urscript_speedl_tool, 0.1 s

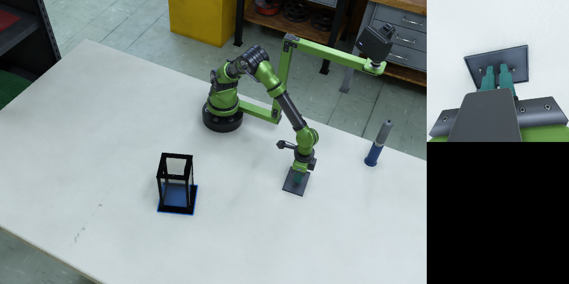R 328 1298 942, 3 100 -1, -39 0 -92, 11. Camera 1326, 1 76 65, 100 -1 0

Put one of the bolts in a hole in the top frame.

speedl(in_tool([-0.002, 0.001, 0.003, 0.00, 0.00, 0.00]), a=5)
rq_move(224)
